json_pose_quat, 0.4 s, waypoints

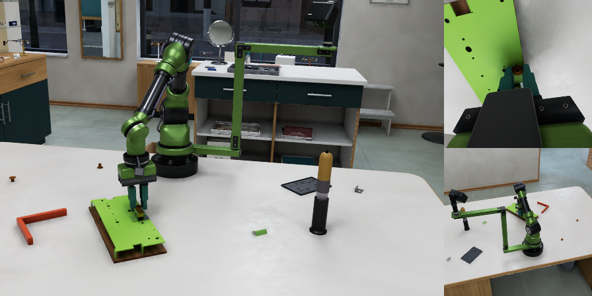R 409 -13 46, -4 1 -100, -53 85 3, 20. Camera 1586 345 612, -95 -10 -31, -12 99 4
{"arm": {"position": [0.409, -0.013, 0.046], "rotation": [0.019, 0.276, -0.961, -0.012], "gripper": 0.020}}

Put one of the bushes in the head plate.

{"arm": {"position": [0.409, -0.013, 0.042], "rotation": [0.019, 0.276, -0.961, -0.011], "gripper": 0.034}}
